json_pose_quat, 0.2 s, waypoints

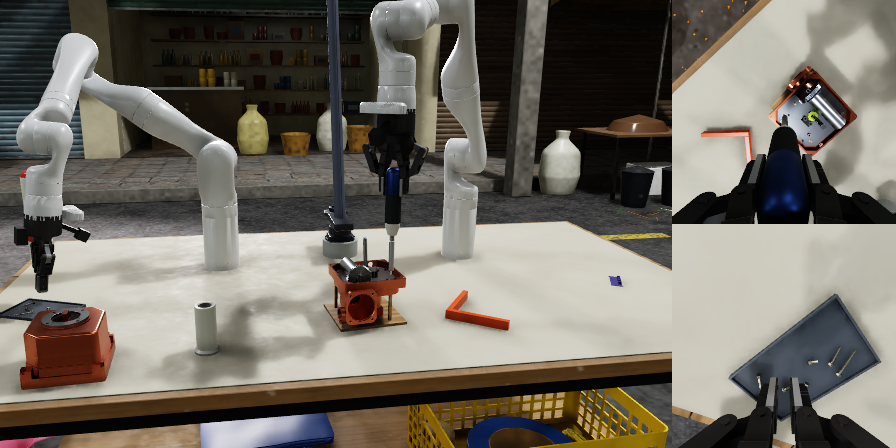R 291 -709 65, 8 -11 -99, 88 47 2, 10. L 469 30 292, 2 -1 -100, -62 -78 -1, 32. Camera 1592 -265 513, -96 15 -25, 16 99 0
{"right": {"position": [0.291, -0.709, 0.065], "rotation": [0.065, 0.512, 0.856, -0.028], "gripper": 0.010}, "left": {"position": [0.469, 0.030, 0.292], "rotation": [0.001, 0.944, -0.331, 0.013], "gripper": 0.032}}

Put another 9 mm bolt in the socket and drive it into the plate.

{"right": {"position": [0.284, -0.740, 0.054], "rotation": [0.081, 0.499, 0.861, -0.044]}, "left": {"position": [0.469, 0.030, 0.294], "gripper": 0.000}}
